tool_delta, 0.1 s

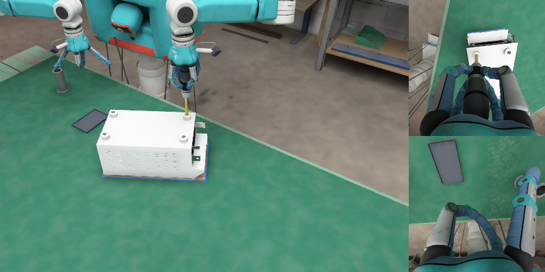R -434 692 1165, 1 100 0, -10 0 100, 0, tips 0 -5 111, 91 0 113, 0 5 110, -94 0 111. L -54 588 902, 1 100 -1, 59 -2 -81, 22, tips 0 17 122, 18 0 122, 0 -18 122, -17 0 122. Base. Camera 848, 0 66 75, 100 0 0

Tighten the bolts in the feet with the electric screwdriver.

R500500500t500500500i504500497m500500500r500500500 L499499489500500500485t500474483i463500472m501535474r535500474 B500500500
